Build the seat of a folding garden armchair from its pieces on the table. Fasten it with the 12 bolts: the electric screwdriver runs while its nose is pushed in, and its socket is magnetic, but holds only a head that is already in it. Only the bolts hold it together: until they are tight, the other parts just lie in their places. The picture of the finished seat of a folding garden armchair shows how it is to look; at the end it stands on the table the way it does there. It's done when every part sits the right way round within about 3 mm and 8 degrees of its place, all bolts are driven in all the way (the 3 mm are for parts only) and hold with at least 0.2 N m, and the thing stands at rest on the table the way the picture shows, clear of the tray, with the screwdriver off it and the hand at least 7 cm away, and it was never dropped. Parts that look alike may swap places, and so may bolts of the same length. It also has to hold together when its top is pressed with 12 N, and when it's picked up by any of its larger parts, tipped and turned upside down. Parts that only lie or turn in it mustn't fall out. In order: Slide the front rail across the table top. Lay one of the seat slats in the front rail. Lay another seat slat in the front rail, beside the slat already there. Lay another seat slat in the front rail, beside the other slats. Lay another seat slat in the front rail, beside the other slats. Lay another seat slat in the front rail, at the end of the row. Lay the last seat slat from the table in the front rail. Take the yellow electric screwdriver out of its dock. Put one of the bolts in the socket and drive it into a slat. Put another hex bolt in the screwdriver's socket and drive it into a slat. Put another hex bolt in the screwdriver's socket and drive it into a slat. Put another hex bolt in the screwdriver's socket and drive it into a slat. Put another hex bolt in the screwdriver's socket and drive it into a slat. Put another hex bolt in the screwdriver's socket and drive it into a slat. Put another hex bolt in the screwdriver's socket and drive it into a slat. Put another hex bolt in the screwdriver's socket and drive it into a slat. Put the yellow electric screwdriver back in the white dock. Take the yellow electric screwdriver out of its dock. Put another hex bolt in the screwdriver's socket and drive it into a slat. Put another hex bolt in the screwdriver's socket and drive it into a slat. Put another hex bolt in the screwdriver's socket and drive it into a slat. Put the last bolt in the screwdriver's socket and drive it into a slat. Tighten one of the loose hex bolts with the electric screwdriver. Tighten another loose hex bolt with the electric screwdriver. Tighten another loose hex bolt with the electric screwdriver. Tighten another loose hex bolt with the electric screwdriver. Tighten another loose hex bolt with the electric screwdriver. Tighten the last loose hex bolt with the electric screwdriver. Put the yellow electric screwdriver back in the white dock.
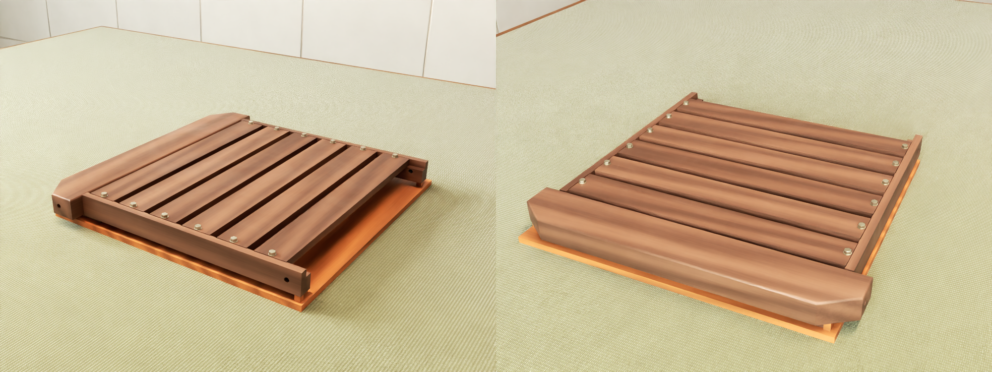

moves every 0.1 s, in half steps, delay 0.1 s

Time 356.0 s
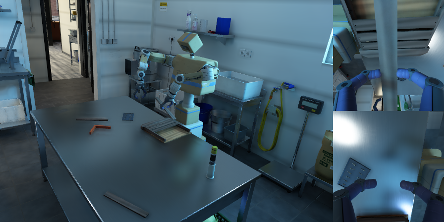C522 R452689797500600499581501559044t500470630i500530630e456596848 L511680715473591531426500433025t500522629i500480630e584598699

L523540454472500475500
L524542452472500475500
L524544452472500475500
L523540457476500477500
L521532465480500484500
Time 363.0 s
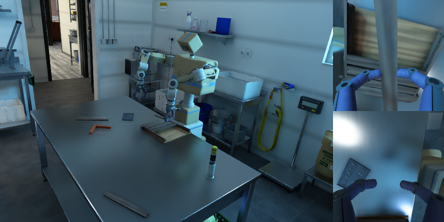C522 R452689797500600499581501559044t500470630i500530630e456596847 L520696696497600505446503416025t500522629i500480630e570602705

L503504501507466503500
L504504500509466504500
L504504500510464501500
L503502501510464501500
L501502502508466502500
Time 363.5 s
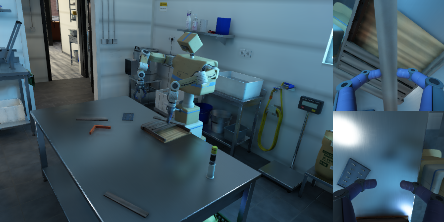C522 R452689797500600499581501559044t500470630i500530630e456596847 L520699696492599511479510403025t500522629i500480630e574606703

L502506503508466502500
L502506503509466499500
L503506501511464498500
L501504502511466498500
L504506502511466498500
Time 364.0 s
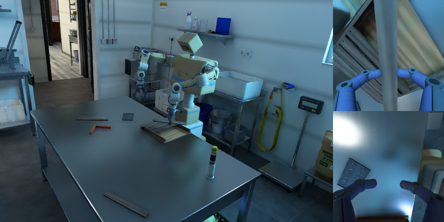C522 R452689797500600499581501559044t500470630i500530630e456596847 L520700696488598517511518402025t500522629i500480630e576610701

L504508502511466498500
L504508502511466498500
L502508503511466498500
L501510502511464498500
L503512501512466497500
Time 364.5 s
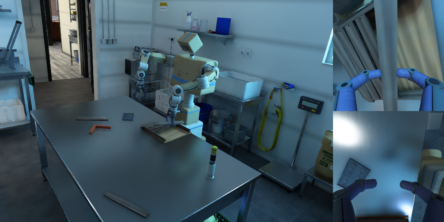C522 R452689797500600499581501559044t500470630i500530630e456596847 L520703696484596522541526413025t500522629i500480630e577615701

L503516501512466497500
L504522502511472498500
L504528502506482498500
L502522503502492499500
L502510503
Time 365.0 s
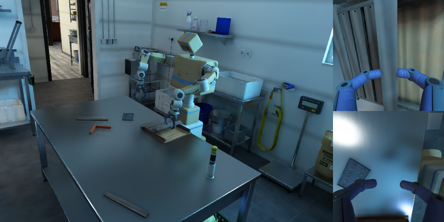C522 R452689797500600499581501559044t500470630i500530630e456596847 L520709696481594526562533429025t500522629i500480630e578620701

hold
hold
hold
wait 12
L502500503501500502500
L502508503504500502500
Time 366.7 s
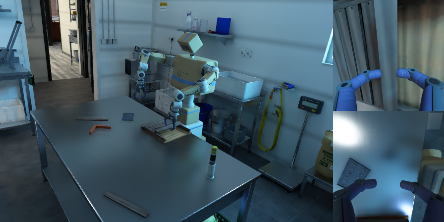C522 R452689797500600499581501559044t500470630i500530630e456596847 L520711695481595526563533430025t500522629i500480630e577621702

L502512503505500504500
L499508503
L500502500
L501500502498500501500
L501500502497498502500
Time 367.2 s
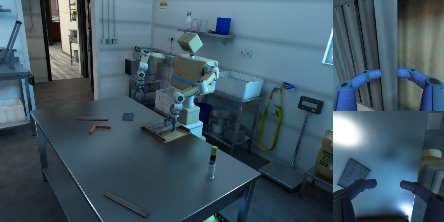C522 R452689797500600499581501559044t500470630i500530630e456596847 L520713695479593529562536431025t500522629i500480630e576623703

L501502502498498504500
L501502502498500504500
L501500502
hold
hold
